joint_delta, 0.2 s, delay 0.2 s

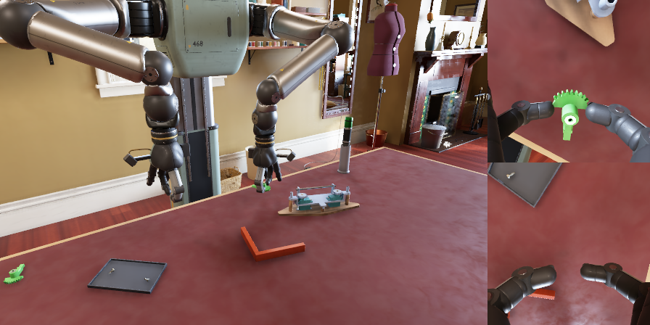R joints 83 58 -106 115 -71 -13 -34, 423 -292 903, -1 0 -100, -100 0 1, 23, tips 0 -21 129, 23 101 131, 0 19 130, -23 101 131. L joints 80 12 -120 105 -61 -17 -54, 375 35 821, 0 1 -100, 57 -82 0, 30, tips 0 26 130, 23 -89 140, 0 -22 130, -23 -89 140. Torso joints 827. Base. Camera 1122 -517 1256, -79 50 -35, 54 84 -2

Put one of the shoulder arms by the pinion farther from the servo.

R500500500500500500500501t500500500i500502498m500500500r500503497 L498570554513455508751485t500491496i500499500m500514492r500500500 B500500500
